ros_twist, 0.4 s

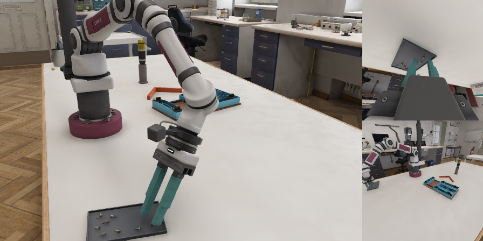R 30 -526 788, -49 -17 -85, 34 -94 -1, 27. Camera -106 -1009 1186, 35 86 -38, 93 -38 0

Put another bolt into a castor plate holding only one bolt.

twist: {linear: {x: 0.021, y: 0.006, z: -0.004}, angular: {x: -0.43, y: 1.14, z: -0.01}}
gripper: {position: 0.027}
